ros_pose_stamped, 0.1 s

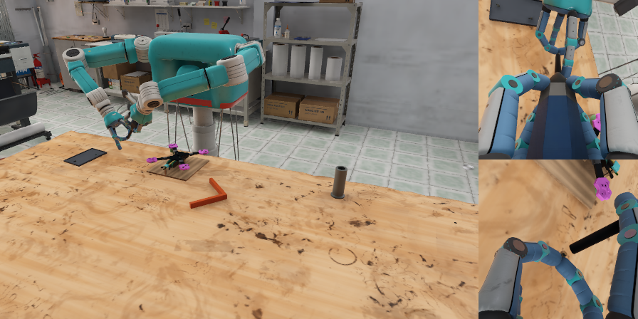R 418 -138 89, 11 66 -74, 98 -17 0, 0, tips 0 -5 111, 75 0 122, 0 6 111, -76 0 122. L 463 -42 188, -33 -66 -68, -61 -40 68, 27, tips 0 20 122, 20 0 122, 0 -20 122, -20 0 122. Base. Camera 1450 790 635, -83 -34 -44, -38 93 0
right_pose: {position: {x: 0.4181, y: -0.1378, z: 0.0895}, orientation: {x: -0.715, y: -0.600, z: -0.274, w: 0.231}}
right_gripper: {position: 0.0000}
right_thumb: {thumb_x: 0.0000, thumb_y: -0.0053, thumb_z: 0.1110}
right_index: {index_x: 0.0753, index_y: 0.0000, index_z: 0.1219}
right_middle: {middle_x: 0.0000, middle_y: 0.0055, middle_z: 0.1111}
right_ring: {ring_x: -0.0756, ring_y: 0.0000, ring_z: 0.1220}
left_pose: {position: {x: 0.4632, y: -0.0424, z: 0.1876}, orientation: {x: 0.838, y: -0.371, z: -0.017, w: 0.401}}
left_gripper: {position: 0.0269}
left_thumb: {thumb_x: 0.0000, thumb_y: 0.0200, thumb_z: 0.1216}
left_index: {index_x: 0.0204, index_y: 0.0000, index_z: 0.1216}
left_middle: {middle_x: 0.0000, middle_y: -0.0203, middle_z: 0.1221}
left_ring: {ring_x: -0.0198, ring_y: 0.0000, ring_z: 0.1219}
base: {forward: 0.0000, left: 0.0000, turn_left: 0.000}

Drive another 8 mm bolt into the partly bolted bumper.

right_pose: {position: {x: 0.4196, y: -0.1338, z: 0.0932}, orientation: {x: -0.715, y: -0.599, z: -0.275, w: 0.231}}
right_thumb: {thumb_x: 0.0000, thumb_y: 0.0036, thumb_z: 0.1030}
right_index: {index_x: 0.0760, index_y: 0.0000, index_z: 0.1216}
right_middle: {middle_x: 0.0000, middle_y: -0.0083, middle_z: 0.0999}
right_ring: {ring_x: -0.0755, ring_y: 0.0000, ring_z: 0.1221}
left_pose: {position: {x: 0.4630, y: -0.0423, z: 0.1886}, orientation: {x: 0.838, y: -0.371, z: -0.017, w: 0.400}}
left_gripper: {position: 0.0123}
left_thumb: {thumb_x: 0.0000, thumb_y: -0.0040, thumb_z: 0.1075}
left_index: {index_x: -0.0145, index_y: -0.0030, index_z: 0.0966}
left_middle: {middle_x: 0.0000, middle_y: 0.0167, middle_z: 0.0941}
left_ring: {ring_x: 0.0152, ring_y: -0.0030, ring_z: 0.0959}
